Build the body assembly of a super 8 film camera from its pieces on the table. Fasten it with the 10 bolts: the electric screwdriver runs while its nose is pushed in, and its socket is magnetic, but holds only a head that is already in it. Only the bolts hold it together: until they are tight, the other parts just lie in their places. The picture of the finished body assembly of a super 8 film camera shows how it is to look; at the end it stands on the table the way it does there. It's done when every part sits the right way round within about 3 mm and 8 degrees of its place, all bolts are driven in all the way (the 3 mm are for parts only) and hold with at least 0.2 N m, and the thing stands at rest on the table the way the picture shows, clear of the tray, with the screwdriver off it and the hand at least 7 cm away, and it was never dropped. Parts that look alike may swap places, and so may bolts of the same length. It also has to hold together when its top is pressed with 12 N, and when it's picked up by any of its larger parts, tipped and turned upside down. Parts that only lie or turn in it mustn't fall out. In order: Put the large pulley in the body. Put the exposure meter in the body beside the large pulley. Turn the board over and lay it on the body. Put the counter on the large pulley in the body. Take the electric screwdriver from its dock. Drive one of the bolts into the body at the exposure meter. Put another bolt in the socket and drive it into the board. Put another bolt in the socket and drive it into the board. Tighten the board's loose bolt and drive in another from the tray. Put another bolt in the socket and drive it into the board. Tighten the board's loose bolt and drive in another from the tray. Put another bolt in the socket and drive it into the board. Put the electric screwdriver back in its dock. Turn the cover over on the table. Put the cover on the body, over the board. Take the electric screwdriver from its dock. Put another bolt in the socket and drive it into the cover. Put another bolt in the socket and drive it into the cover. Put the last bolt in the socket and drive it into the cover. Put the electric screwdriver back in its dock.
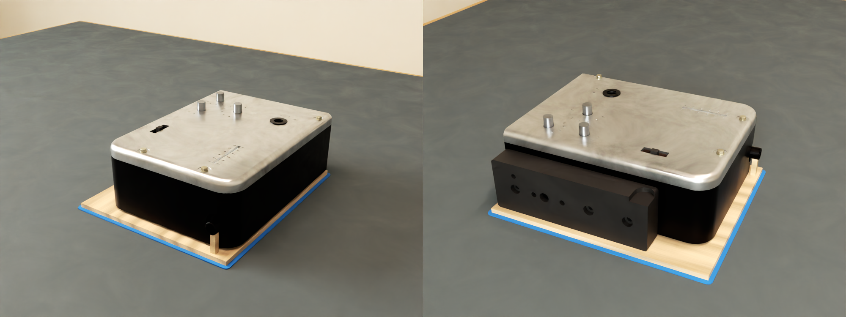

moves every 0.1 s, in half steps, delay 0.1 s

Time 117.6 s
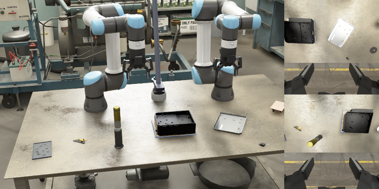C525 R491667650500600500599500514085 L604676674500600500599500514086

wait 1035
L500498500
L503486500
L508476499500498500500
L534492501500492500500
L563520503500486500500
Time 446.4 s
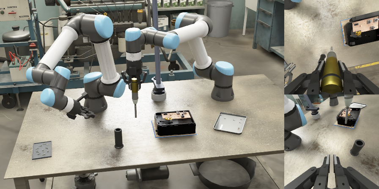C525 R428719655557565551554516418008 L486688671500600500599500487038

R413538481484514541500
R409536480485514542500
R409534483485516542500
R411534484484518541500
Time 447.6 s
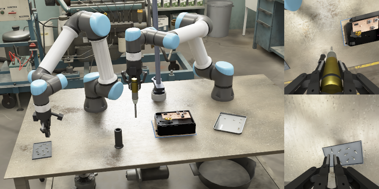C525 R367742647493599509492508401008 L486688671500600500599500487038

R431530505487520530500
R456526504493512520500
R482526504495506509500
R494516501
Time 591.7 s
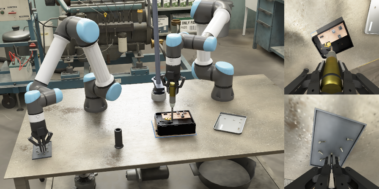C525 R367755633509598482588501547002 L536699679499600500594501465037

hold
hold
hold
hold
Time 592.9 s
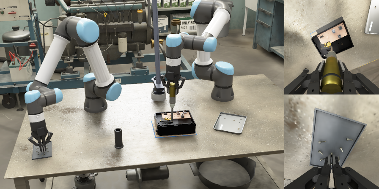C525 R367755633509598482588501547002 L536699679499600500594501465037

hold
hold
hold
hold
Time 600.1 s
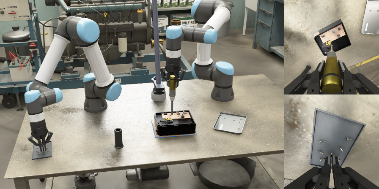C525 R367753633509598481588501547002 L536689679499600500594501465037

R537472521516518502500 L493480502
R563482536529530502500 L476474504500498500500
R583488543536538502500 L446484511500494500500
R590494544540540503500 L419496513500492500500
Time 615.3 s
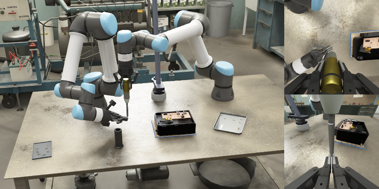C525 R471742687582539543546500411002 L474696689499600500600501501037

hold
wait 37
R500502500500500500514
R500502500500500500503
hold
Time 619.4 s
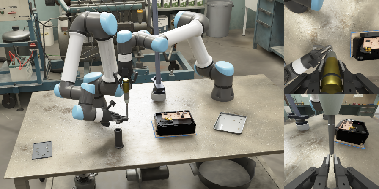C525 R471743687582539543546500411020 L474696689499600500600501501037

hold
hold
hold
hold
hold
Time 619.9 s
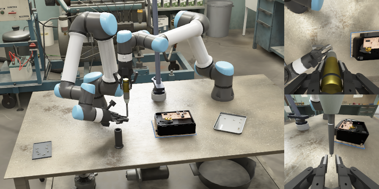C525 R471743687582539543546500411007 L474696689499600500600501501037

hold
hold
hold
hold
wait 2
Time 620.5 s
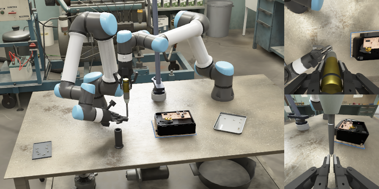C525 R471743687582539543546500411008 L474696689499600500600501501037

hold
hold
hold
hold
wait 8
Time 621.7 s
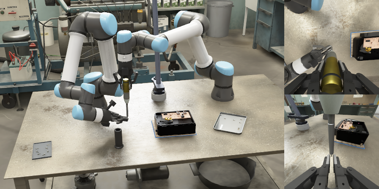C525 R471743687582539543546500411008 L474696689499600500600501501037

hold
hold
hold
hold
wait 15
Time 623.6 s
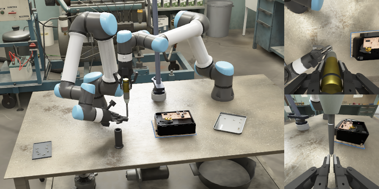C525 R471743687582539543546500411008 L474696689499600500600501501037

hold
L500492500
L499478502
R497498498 L510468500
R483494489 L535468497
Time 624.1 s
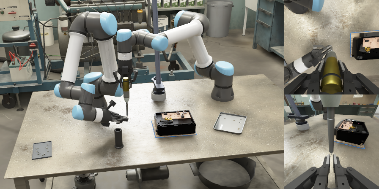C525 R471743687582539543546500411008 L475692689499600500600501501037

R466490482499500502500 L563476490
R449488471496498505500 L584488489
R437490461493498510500 L593494488
R425496453487496517500 L594494486
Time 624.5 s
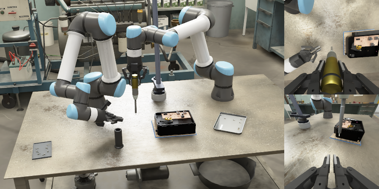C525 R462741682580542542547500412008 L489690687499600500600501501037

R421502449483494525500 L592490485
R417506447480494530500 L593488488
R416508445478494531500 L587488489
R414510444477494533500 L576492490
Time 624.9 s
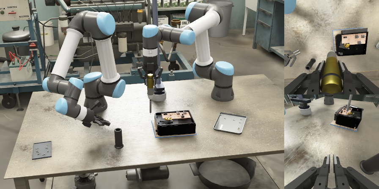C525 R442741670568564537550497414008 L511688684498600500600502501037

R414510444476494534500 L558500494
R415508447476494534500 L532510497
R413508448476494534500 L514514498
R412508447476494534500
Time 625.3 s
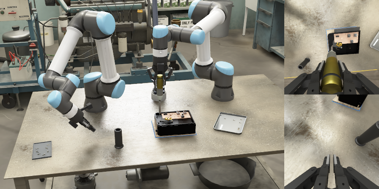C525 R424743658549583527555495417008 L520690683499600500600501501037

R409506448476494534500 L500500500
R411504449476494534500 L500498500
R412504447476494534500
R416502442478494536500
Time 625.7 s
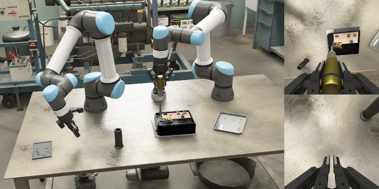C525 R404744647526596513560495420008 L520690683499600500600501501037

R418502442478496536500
R415502447476496534500
R411506449474494533500
R414508451476494534500
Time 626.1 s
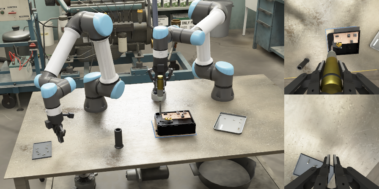C525 R385744636502600498563497423008 L520690683499600500600501501037

R418508452476494534500
R429506455480494530500
R442508463484496523500
R467516477489498514500
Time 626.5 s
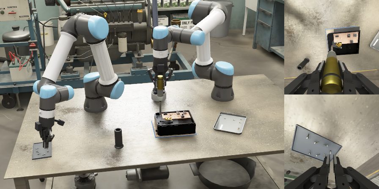C525 R370746626482597484567500425008 L520690683499600500600501501037

R487520490494500508500
hold
hold
hold
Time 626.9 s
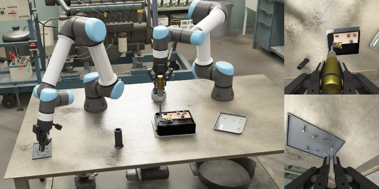C525 R368749625479596482566500425008 L520690683499600500600501501037

hold
hold
hold
hold
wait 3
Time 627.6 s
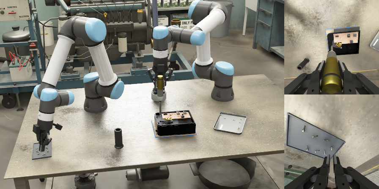C525 R368749625479596482567500425008 L520690683499600500600501501037

hold
hold
hold
hold
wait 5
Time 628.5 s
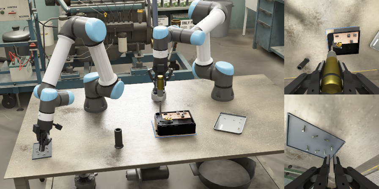C525 R368749625479596482567500425008 L520690683499600500600501501037

hold
hold
hold
hold
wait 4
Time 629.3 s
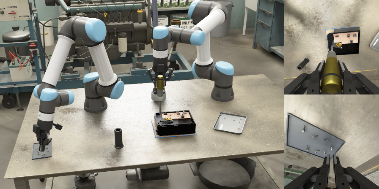C525 R368749625479596482567500425008 L520690683499600500600501501037

hold
hold
hold
hold
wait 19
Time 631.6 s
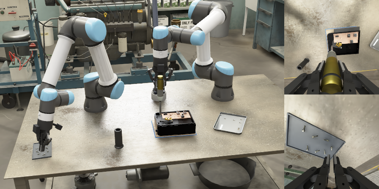C525 R368749625479596482567500425008 L520690683499600500600501501037

hold
hold
hold
hold
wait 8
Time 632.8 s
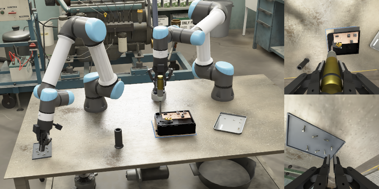C525 R368749625479596482567500425008 L520690683499600500600501501037

hold
hold
hold
hold
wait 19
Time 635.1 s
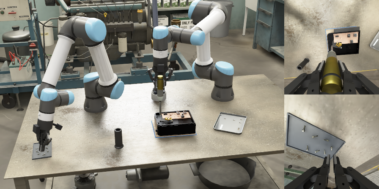C525 R368749625479596482567500425008 L520690683499600500600501501037

hold
hold
hold
hold
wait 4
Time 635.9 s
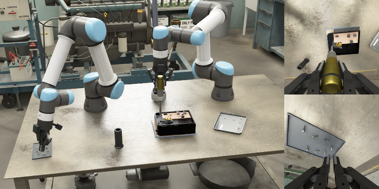C525 R368749625479596482567500425008 L520690683499600500600501501037

hold
hold
hold
hold
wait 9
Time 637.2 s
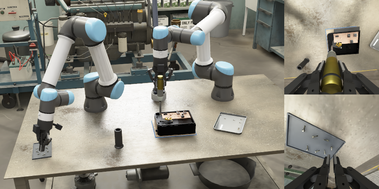C525 R368749625479596482567500425008 L520690683499600500600501501037

hold
hold
hold
hold
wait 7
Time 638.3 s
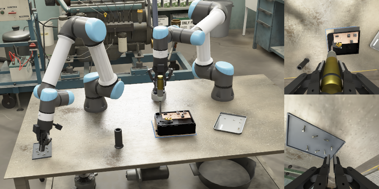C525 R368749625479596482567500425008 L520690683499600500600501501037

hold
hold
hold
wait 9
R500506500 L500502500
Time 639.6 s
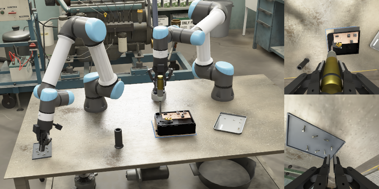C525 R368749625479596482567500425008 L520690683499600500600501501037

R500518500500498500500 L500512500
R500524500 L501522498
R500526500 L501526498
R498522499 L500520497
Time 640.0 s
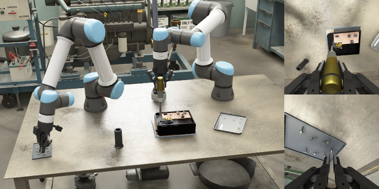C525 R368752625479596481567501426008 L520693683499600500600501501037

R498514499 L501512498
R500508500 L500504500
L500500500
L500500500
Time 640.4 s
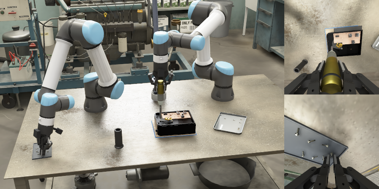C525 R368755625479596481567500426008 L520696683499600500600501501037

R498502499500498500492 L499500502
L500500500
R500502500 L503500500
L501500498
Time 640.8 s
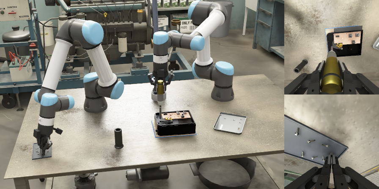C525 R368755625479596481568500427002 L520697683499600500600501501037

hold
hold
L499498502
L498498503
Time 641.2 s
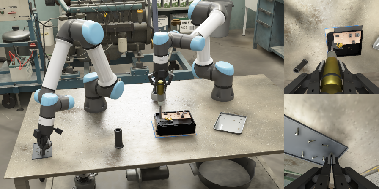C525 R368755625479596481568500427002 L520697683499600500600501501037

L500498503
hold
L503498500
L501498498
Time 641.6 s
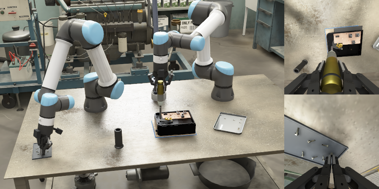C525 R368755625479596481568500427002 L520697683499600500600501501037

hold
L500500500
hold
hold
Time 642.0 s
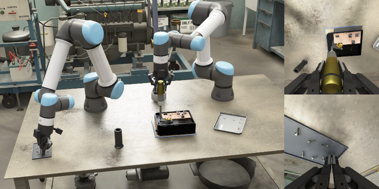C525 R368755625479596481568501427002 L520697683499600500600501501037

hold
hold
hold
hold
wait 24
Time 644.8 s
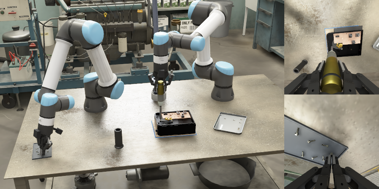C525 R368755625479596481568500427002 L520697683499600500600501501037

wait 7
L499498502
L500498503
hold
L502500501
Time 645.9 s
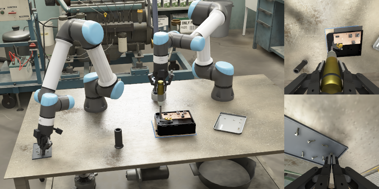C525 R368755625479596481568500427002 L520697683499600499600501501037

L500502500
L500504500
L500502500
L500500500
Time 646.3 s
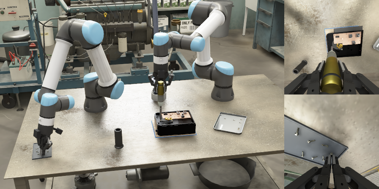C525 R368755625479596481568500427002 L520698683499600500600501501037

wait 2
L500500497
L497500498
hold
L497500500
L500500500
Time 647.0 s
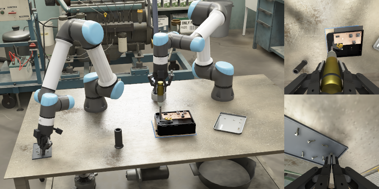C525 R368755625479596481568500427002 L520698683499600500600501501037

L502502501
L504502501
hold
L500502500
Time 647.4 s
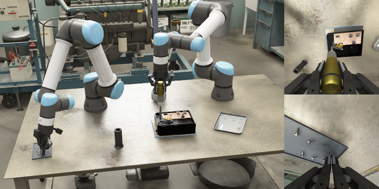C525 R368755625479596481568500427002 L520699683499600499600501501037

L497500500
hold
L500498500
hold
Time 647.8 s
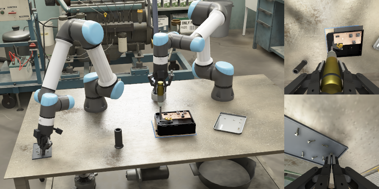C525 R368755625479596481568500427002 L520699683499600499600501501037

hold
hold
hold
hold
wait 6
